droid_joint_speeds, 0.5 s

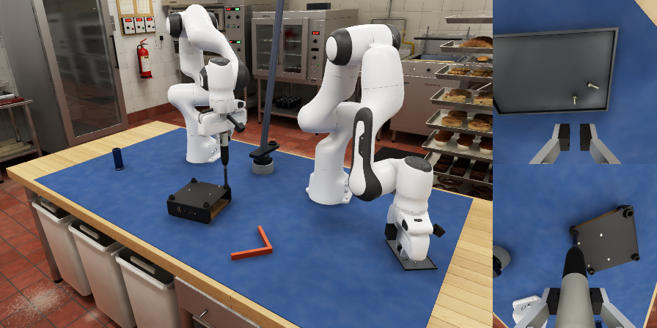R joints 40 -3 17 130 0 53 -24, 339 65 275, 0 -2 -100, 98 -17 0, 30. L joints -43 19 -10 148 15 14 -120, 303 718 45, 0 0 -100, 81 59 0, 10. Camera 1257 891 717, -72 -57 -40, -61 79 -3

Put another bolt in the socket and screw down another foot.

[0.00, 0.01, 0.00, 0.01, 0.00, -0.02, 0.00, 1.00, 0.00, 0.00, 0.00, 0.00, 0.00, 0.00, 0.00, 0.87]
